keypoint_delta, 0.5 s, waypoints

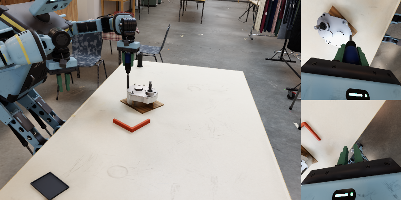R -335 450 1001, 0 100 0, -82 0 -57, 18. L -99 456 1376, 0 100 -1, -96 1 28, 34. Base. Camera 1446, 2 44 90, 100 -5 0

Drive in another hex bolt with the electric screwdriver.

R500500500 L500507500532500491467500510 B500500500
